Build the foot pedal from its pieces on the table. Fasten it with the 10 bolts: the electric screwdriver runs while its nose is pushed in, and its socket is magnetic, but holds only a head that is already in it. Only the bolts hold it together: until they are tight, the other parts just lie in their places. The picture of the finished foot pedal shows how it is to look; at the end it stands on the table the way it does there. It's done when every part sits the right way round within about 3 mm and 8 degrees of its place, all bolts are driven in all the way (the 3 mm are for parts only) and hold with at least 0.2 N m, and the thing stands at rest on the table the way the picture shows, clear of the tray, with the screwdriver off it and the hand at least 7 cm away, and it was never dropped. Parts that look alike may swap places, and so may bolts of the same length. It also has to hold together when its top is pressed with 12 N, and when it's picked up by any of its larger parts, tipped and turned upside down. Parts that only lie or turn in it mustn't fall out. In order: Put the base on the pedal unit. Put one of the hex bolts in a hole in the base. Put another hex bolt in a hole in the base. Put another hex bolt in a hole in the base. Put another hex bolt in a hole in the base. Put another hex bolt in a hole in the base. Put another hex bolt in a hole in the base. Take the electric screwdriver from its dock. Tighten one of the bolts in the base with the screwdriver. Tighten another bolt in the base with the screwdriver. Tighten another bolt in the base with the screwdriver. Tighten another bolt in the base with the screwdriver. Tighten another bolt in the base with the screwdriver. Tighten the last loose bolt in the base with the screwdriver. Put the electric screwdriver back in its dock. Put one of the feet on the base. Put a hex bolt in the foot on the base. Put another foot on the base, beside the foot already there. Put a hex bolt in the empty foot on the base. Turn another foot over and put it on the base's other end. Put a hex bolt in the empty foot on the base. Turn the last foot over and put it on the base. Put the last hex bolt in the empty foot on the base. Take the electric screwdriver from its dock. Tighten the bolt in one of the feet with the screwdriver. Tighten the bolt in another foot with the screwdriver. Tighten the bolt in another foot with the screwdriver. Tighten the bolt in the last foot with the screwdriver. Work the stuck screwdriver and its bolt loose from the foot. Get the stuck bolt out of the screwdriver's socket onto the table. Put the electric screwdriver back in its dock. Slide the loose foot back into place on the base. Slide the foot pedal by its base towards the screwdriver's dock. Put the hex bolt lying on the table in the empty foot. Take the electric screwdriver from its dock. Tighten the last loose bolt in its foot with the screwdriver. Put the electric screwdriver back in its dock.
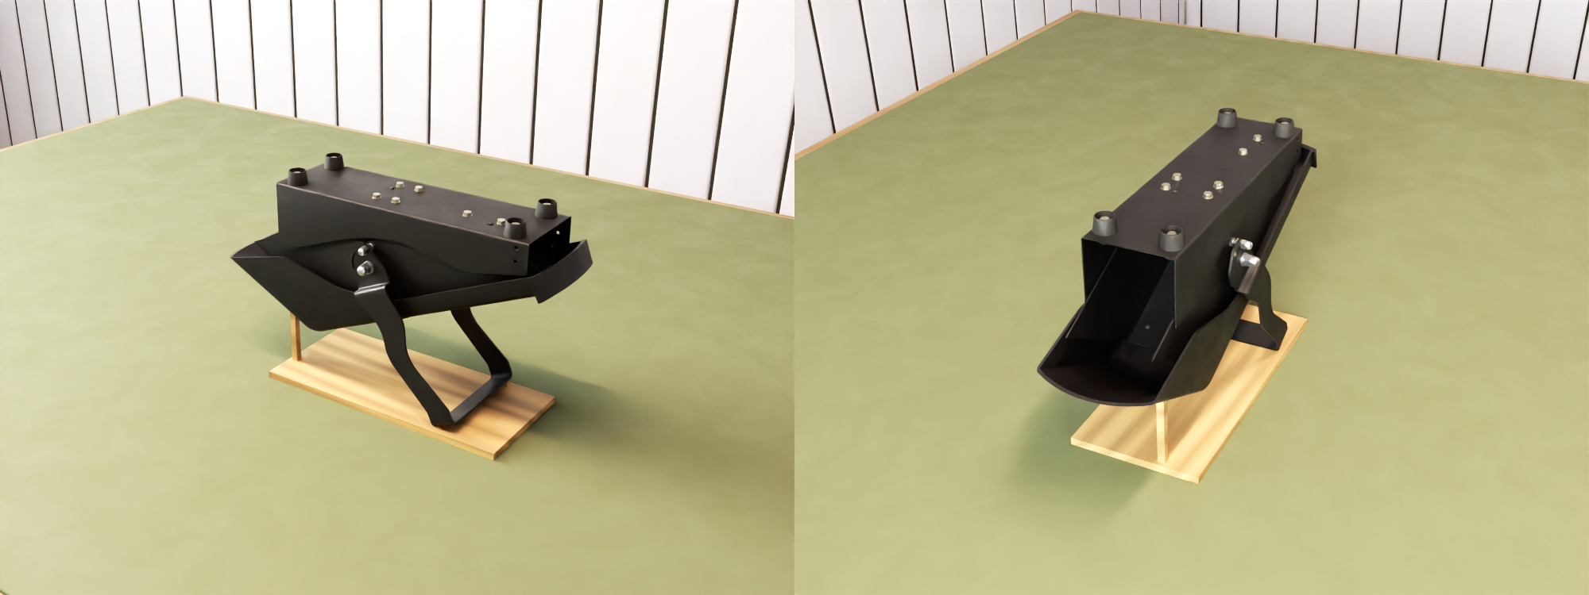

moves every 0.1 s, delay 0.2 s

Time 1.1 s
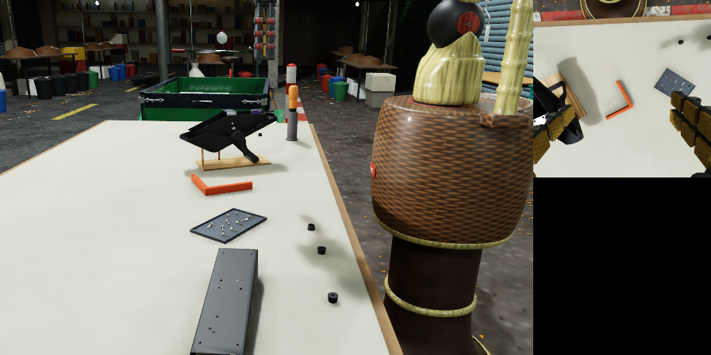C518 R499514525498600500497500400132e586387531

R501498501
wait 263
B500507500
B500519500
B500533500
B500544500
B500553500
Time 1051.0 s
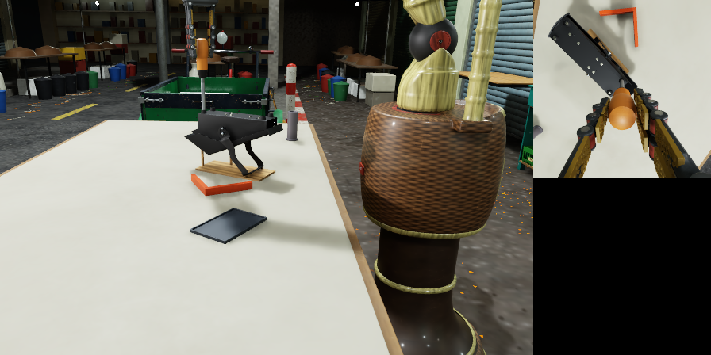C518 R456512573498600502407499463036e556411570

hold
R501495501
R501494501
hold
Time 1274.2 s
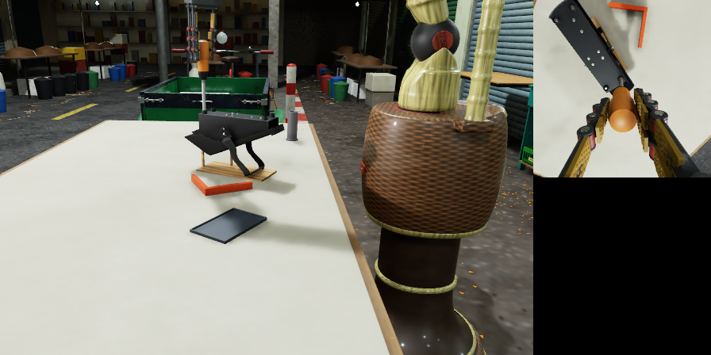C518 R457514572493600504417496445036e557410569

hold
hold
hold
hold
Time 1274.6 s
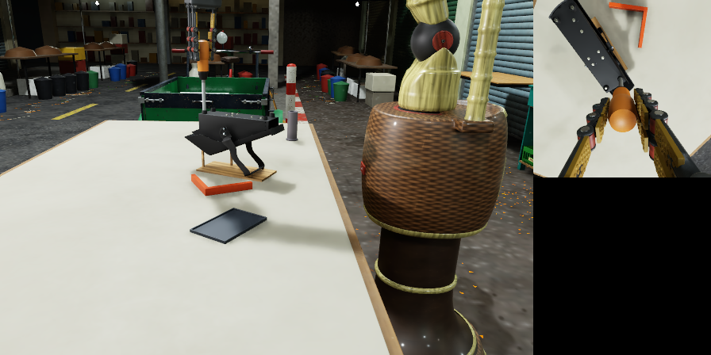C518 R457514572493600504417497445036e557410569

hold
hold
hold
hold
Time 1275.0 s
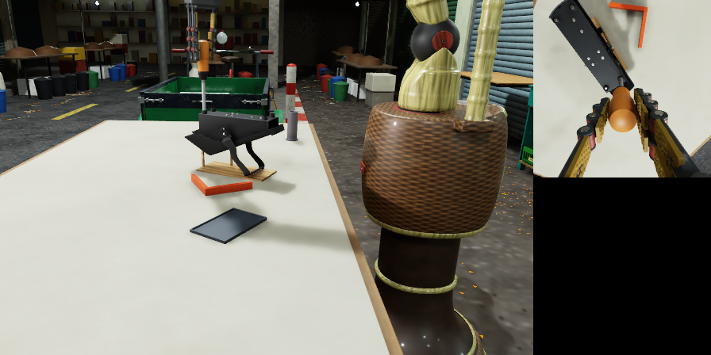C518 R457514572493600504417497445036e557410569

hold
hold
hold
hold
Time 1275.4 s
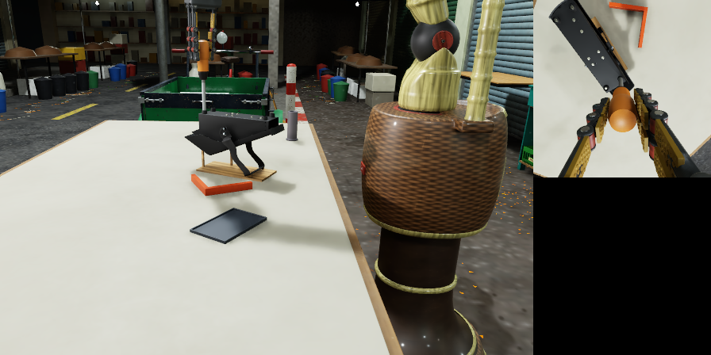C518 R457514572493600504417497445036e557410569

hold
hold
hold
hold
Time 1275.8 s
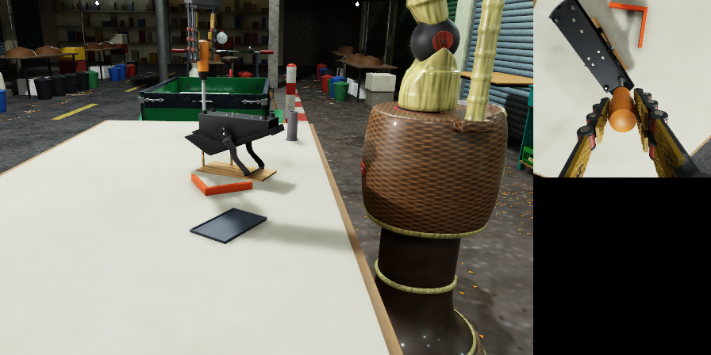C518 R457514572493600504417497445036e557410569

hold
hold
hold
hold
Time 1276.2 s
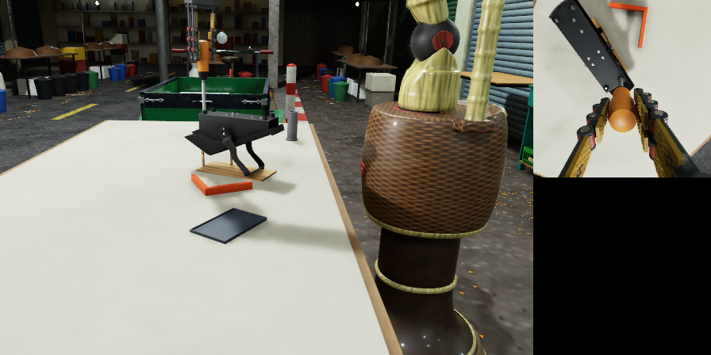C518 R457514572493600504417497445036e557410569

hold
hold
hold
hold
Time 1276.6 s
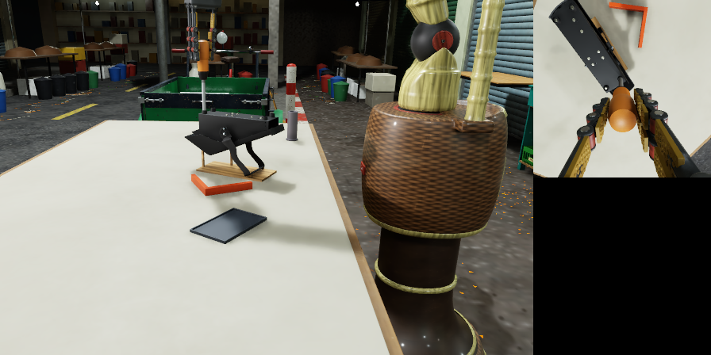C518 R457514572493600504417497445036e557410569

hold
hold
hold
hold
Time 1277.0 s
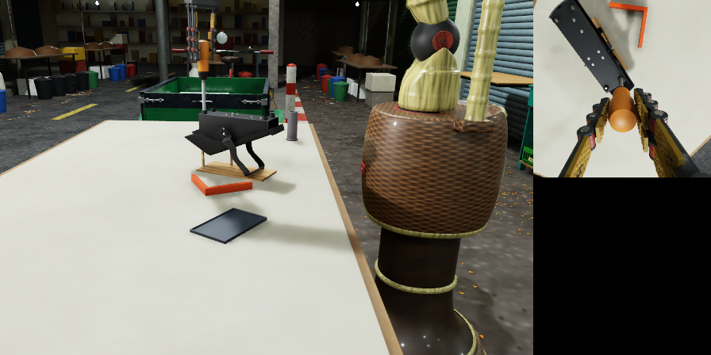C518 R457514572493600504417497445036e557410569

hold
hold
hold
hold
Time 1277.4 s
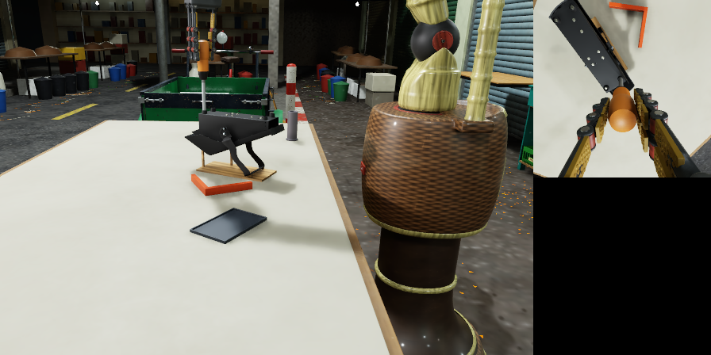C518 R457514572493600504417497445036e557410569

hold
hold
hold
hold
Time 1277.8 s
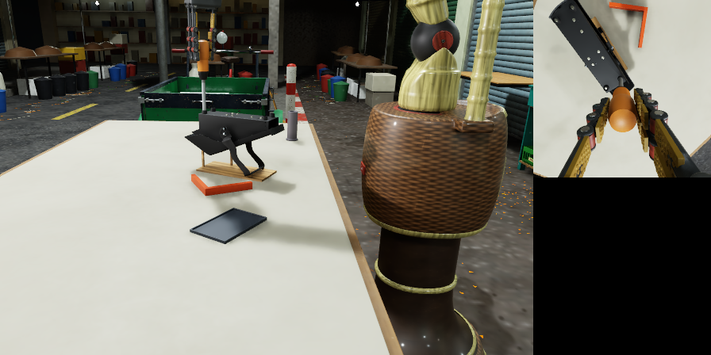C518 R457514572493600504417497445036e557410569

hold
hold
hold
hold
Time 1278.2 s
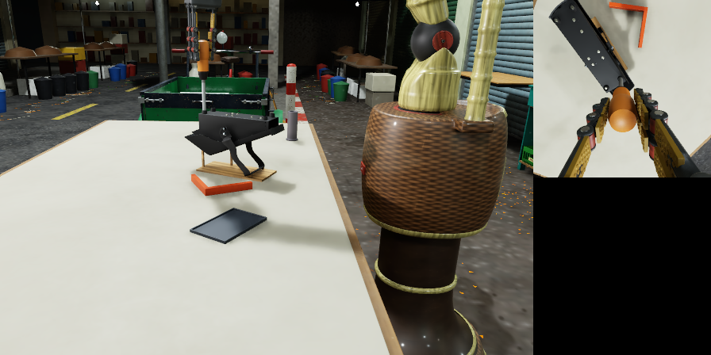C518 R457514572493600504417497445036e557410569

hold
hold
hold
hold
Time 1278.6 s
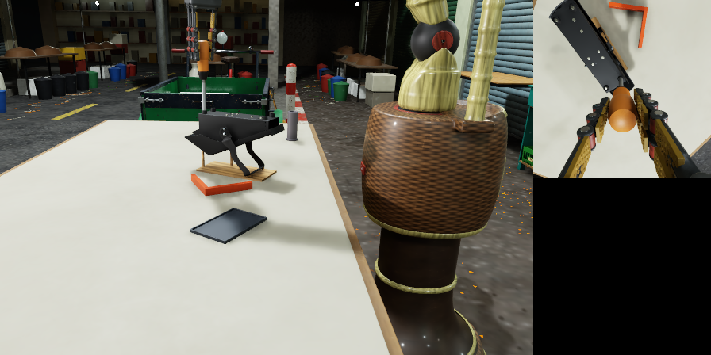C518 R457514572493600504417497445036e557410569

hold
hold
hold
hold
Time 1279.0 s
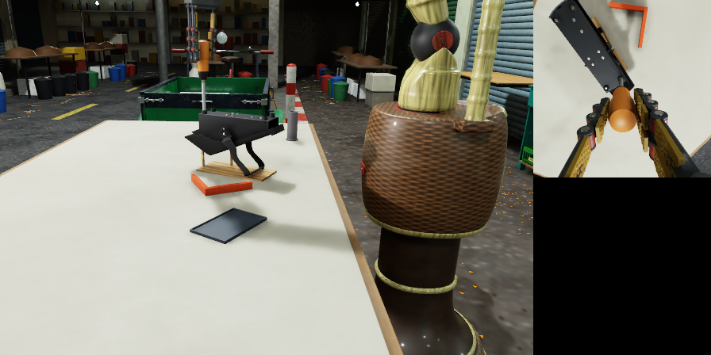C518 R457514572493600504417497445036e557410569

hold
hold
hold
hold
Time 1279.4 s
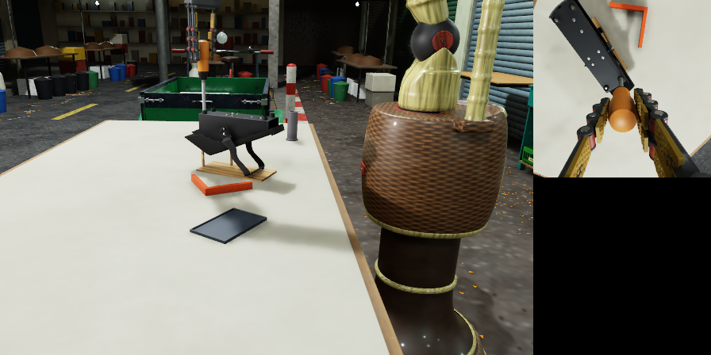C518 R457514572493600504417497445036e557410569

hold
R504513500499501498500
R504512500499505498500
R503511500499509498500
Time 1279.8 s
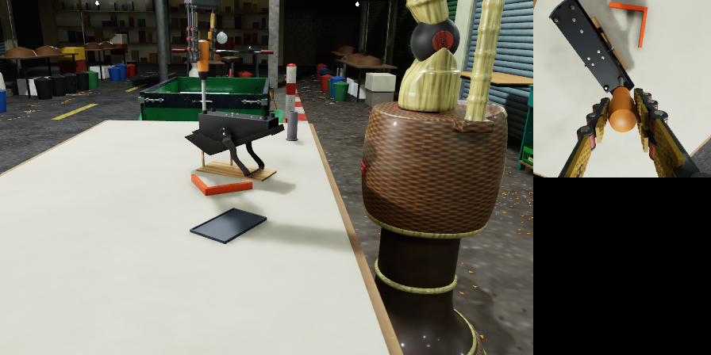C518 R457514572493600504417497445036e557410569

R503510500499510498500
R503508500499510498500
R503507500499510499500
R503506500499509499500
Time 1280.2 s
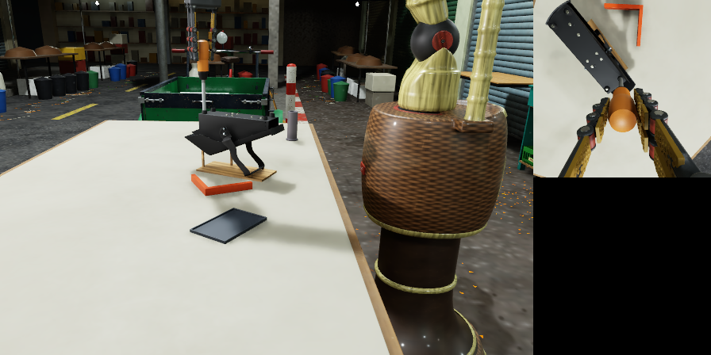C518 R457514572494600505412497453036e557410569

hold
hold
R502506500
hold
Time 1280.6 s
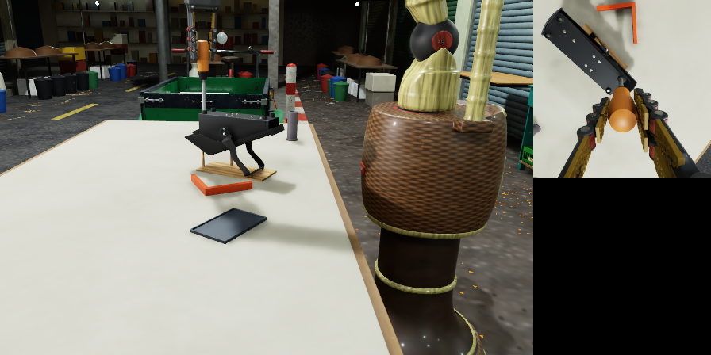C518 R457514572494600506407497463036e557410569

hold
hold
hold
hold
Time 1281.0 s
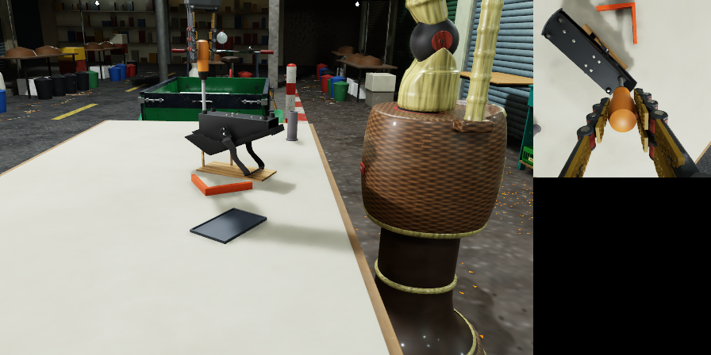C518 R457514572494600506407497463036e557410569

hold
hold
hold
hold
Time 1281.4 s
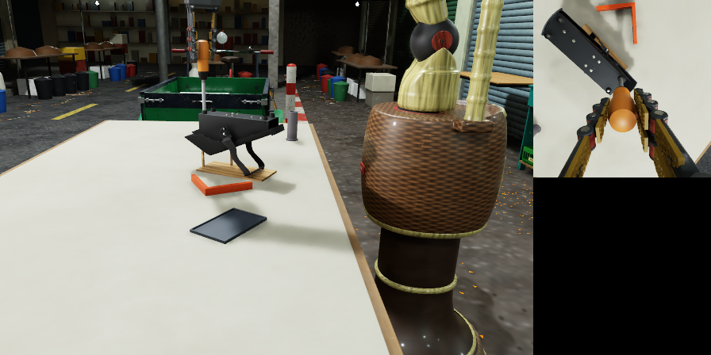C518 R457514572494600505407497463036e557410569

hold
hold
hold
hold
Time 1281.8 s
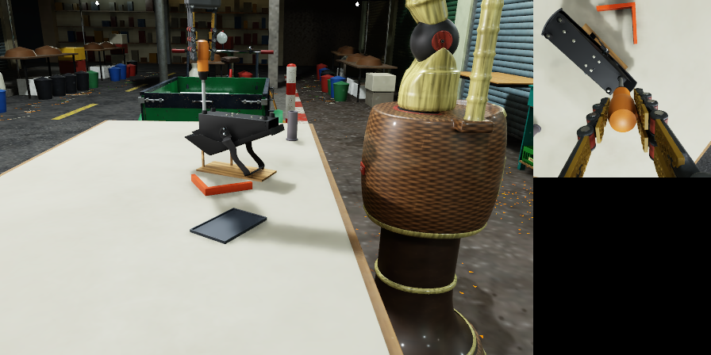C518 R457514572494600506407497463036e557410569

hold
hold
hold
hold
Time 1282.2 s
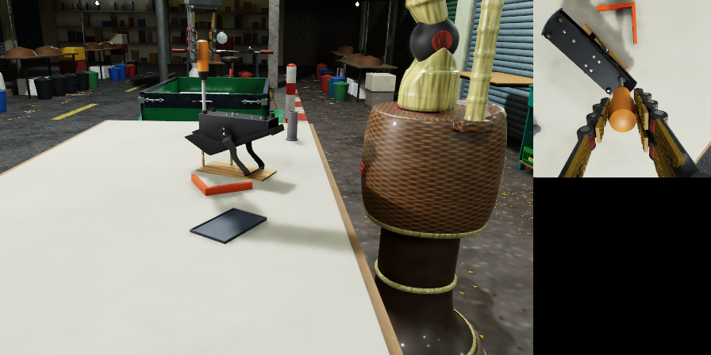C518 R457514572494600505407497463036e557410569

hold
hold
hold
hold
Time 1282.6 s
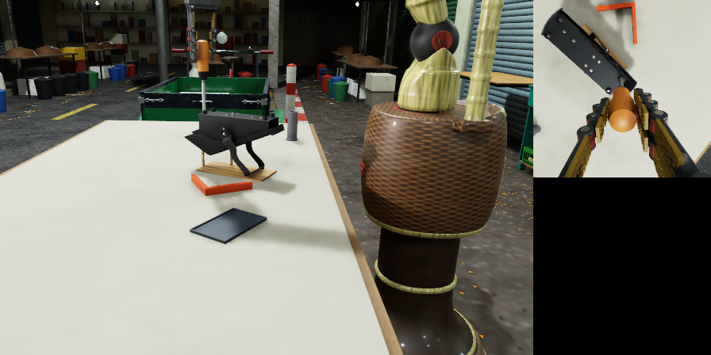C518 R457514572494600506407497463036e557410569

hold
hold
hold
hold
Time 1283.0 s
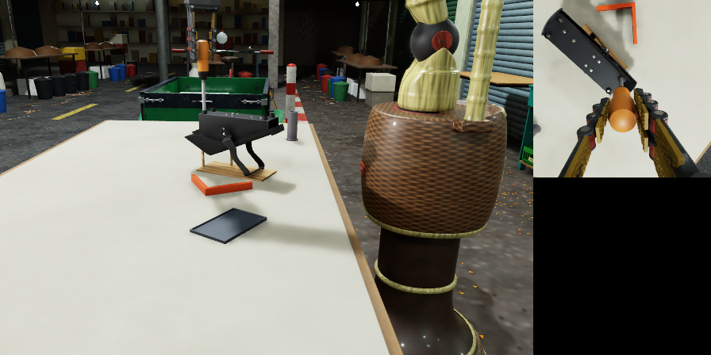C518 R457514572494600505407497463036e557410569

hold
R502505500
R502503501
R501501501
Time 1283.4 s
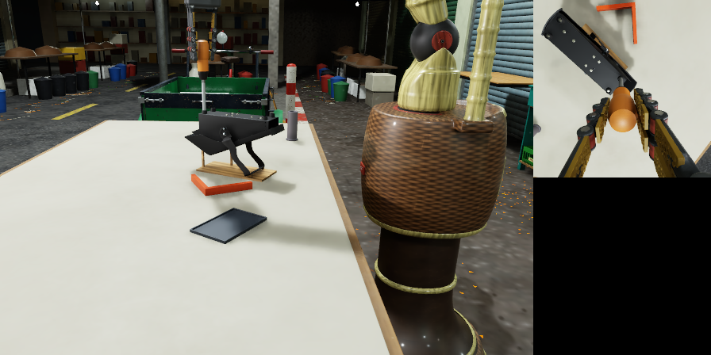C518 R457514572494600506407497463036e557410569

R501499501
R501498501499500500500
hold
hold
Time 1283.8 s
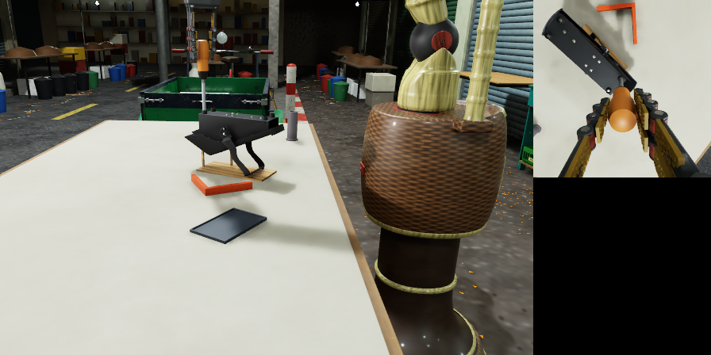C518 R457513572495600505407497463036e557410569

hold
hold
hold
hold
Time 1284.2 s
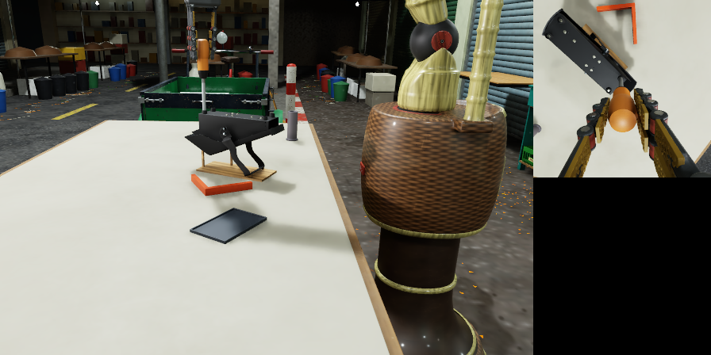C518 R457513572494600505407497463036e557410569

hold
hold
hold
hold
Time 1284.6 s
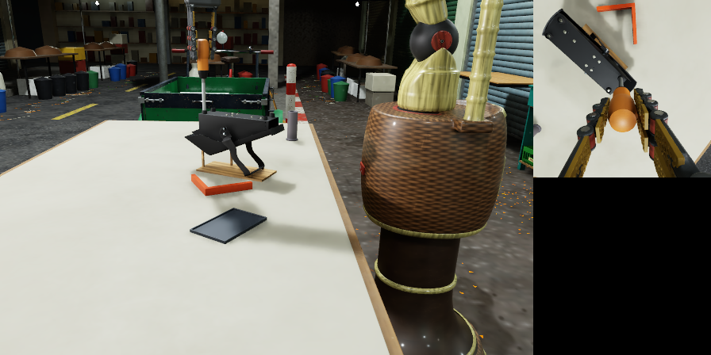C518 R457513572494600505407497463036e558410569

hold
hold
hold
hold
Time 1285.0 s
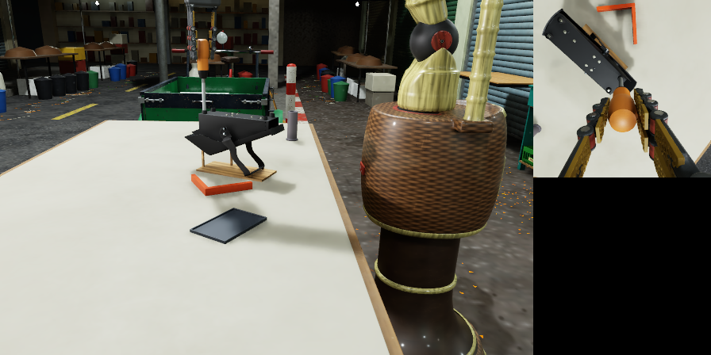C518 R457513572494600505407497463036e557410569

hold
hold
hold
hold
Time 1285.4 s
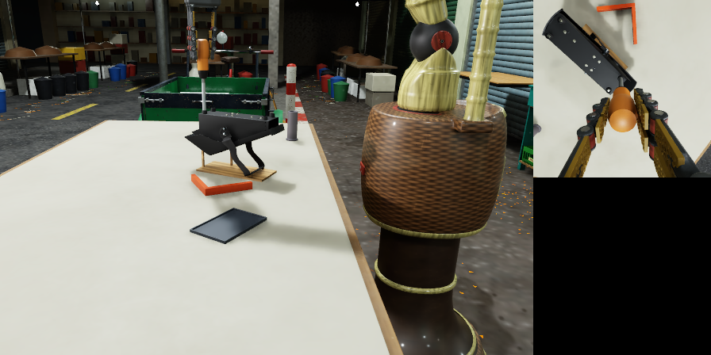C518 R457513572494600505407497463036e558410569

hold
hold
hold
hold
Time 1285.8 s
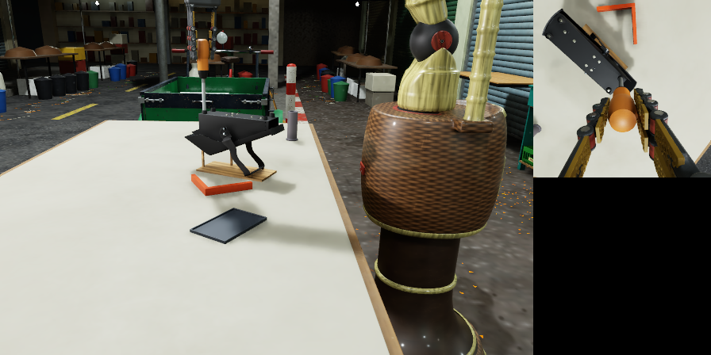C518 R457513572494600505407497463036e557410569

hold
hold
hold
hold
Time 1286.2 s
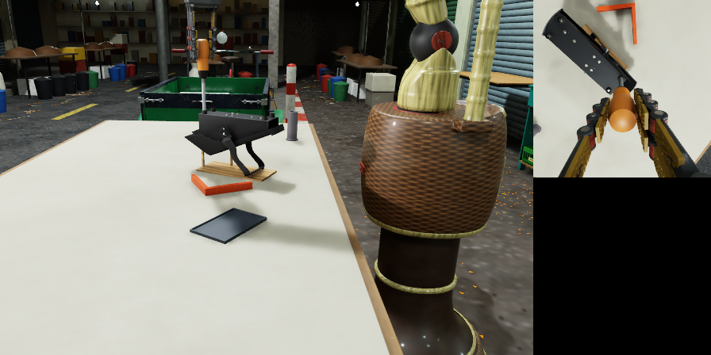C518 R457513572494600505407497463036e558410569

hold
hold
R501499500
hold
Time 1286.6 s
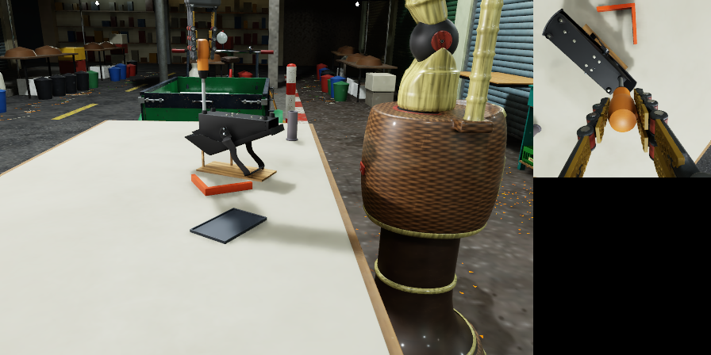C518 R457513572495600505407497463036e557410569

R501498501
R501498501
hold
hold
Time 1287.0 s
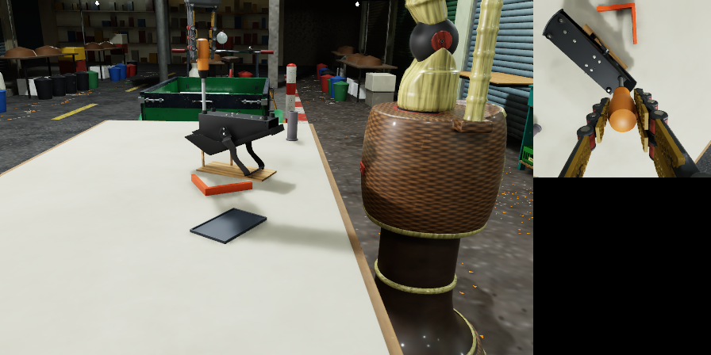C518 R457513572494600505407497463036e558410569

hold
hold
hold
hold
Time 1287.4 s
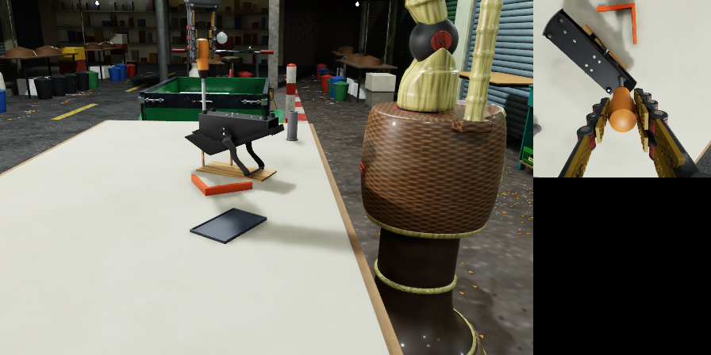C518 R457513572495600505407497463036e558410569

hold
hold
hold
hold
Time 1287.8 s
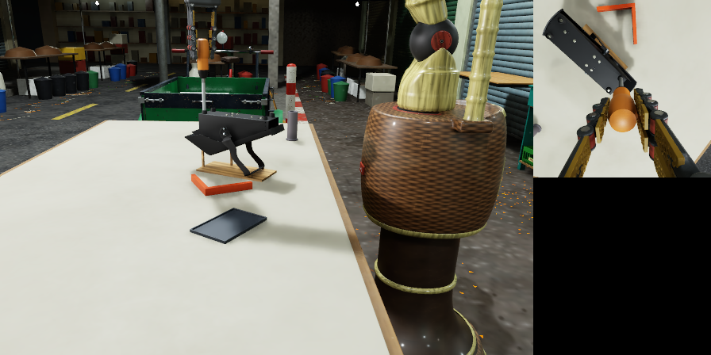C518 R457513572495600505407497463036e558410569

hold
hold
hold
hold
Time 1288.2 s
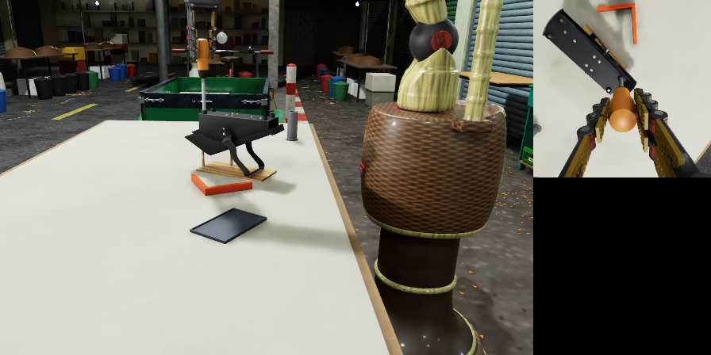C518 R457513572495600505407497463036e558410569

hold
hold
R502498501499500501500
hold
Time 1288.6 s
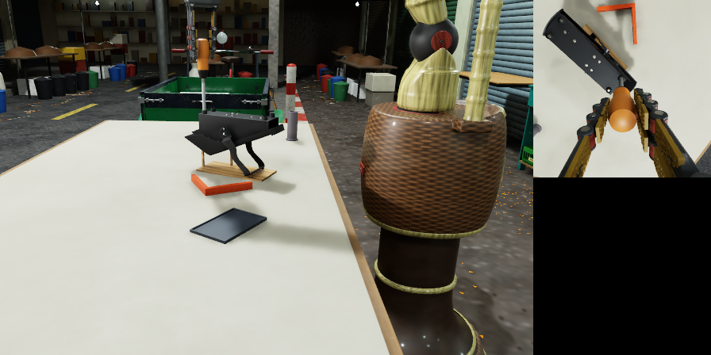C518 R457513572495600505407497463036e558410569

hold
hold
hold
hold
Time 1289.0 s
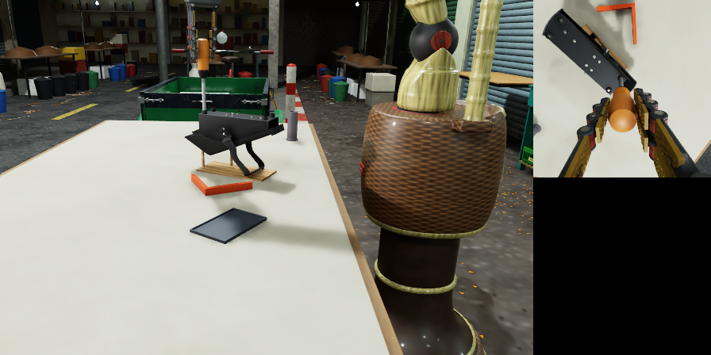C518 R457513572494600505407496463036e558409569

hold
hold
hold
hold
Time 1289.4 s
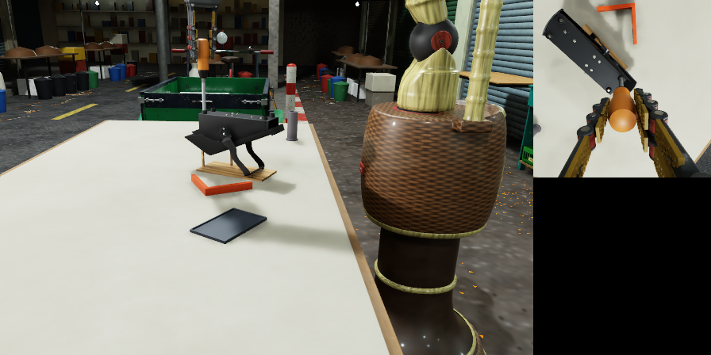C518 R457513572494600505407496463036e558409569

hold
hold
hold
hold
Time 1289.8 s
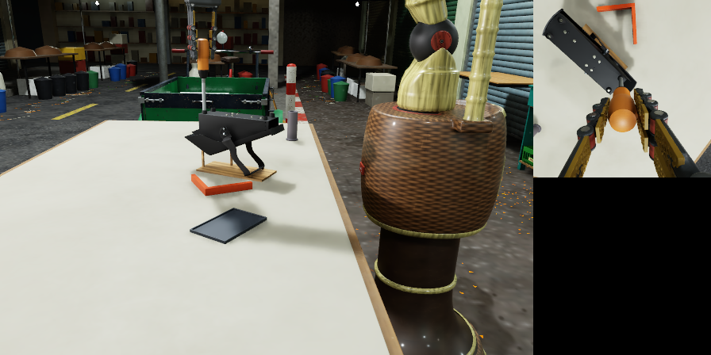C518 R457513572494600505407496463036e558409569

hold
hold
hold
hold
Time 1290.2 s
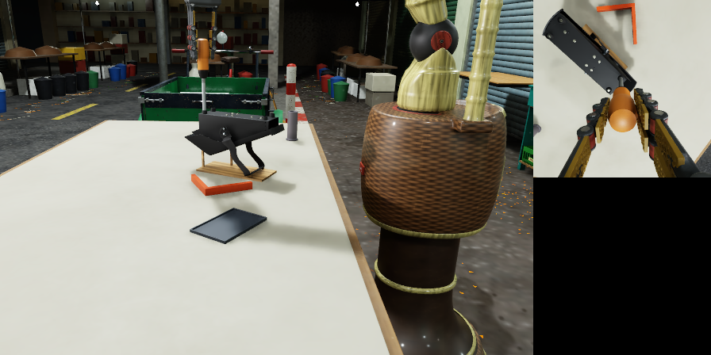C518 R457513572494600505407496463036e558409569

hold
hold
hold
hold
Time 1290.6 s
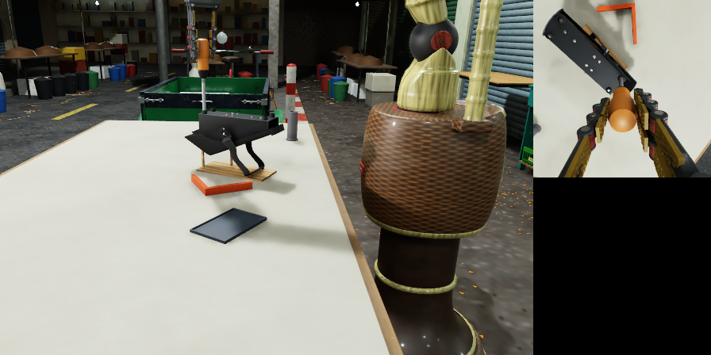C518 R457513572494600505407496463036e558409569

hold
hold
hold
hold
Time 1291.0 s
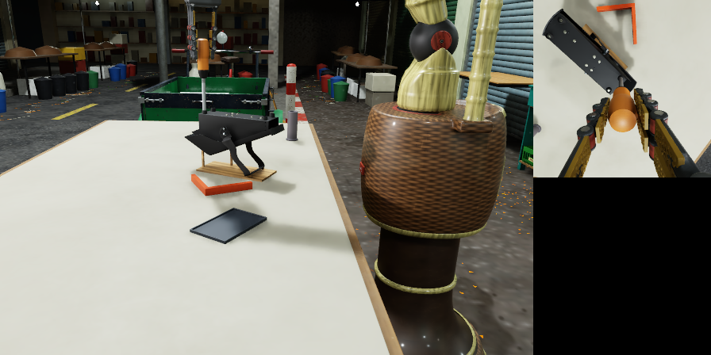C518 R457513572494600505407496463036e558409569

hold
hold
hold
hold
